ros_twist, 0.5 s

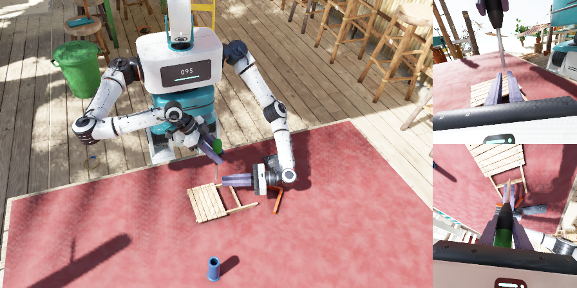R 447 42 253, 30 57 -77, -88 47 -1, 35. L 454 64 102, -34 -93 -13, -94 34 0, 14. Base. Camera 1231 -249 1186, -66 23 -72, 32 95 1

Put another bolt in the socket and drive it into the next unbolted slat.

right_twist: {linear: {x: -0.052, y: -0.115, z: -0.092}, angular: {x: -0.01, y: 0.00, z: -0.23}}
right_gripper: {position: 0.000}
left_twist: {linear: {x: 0.015, y: -0.051, z: -0.028}, angular: {x: 0.52, y: -0.08, z: 0.21}}
left_gripper: {position: 0.008}
cmd_vel: {linear: {x: 0.000, y: 0.000}, angular: {z: 0.000}}
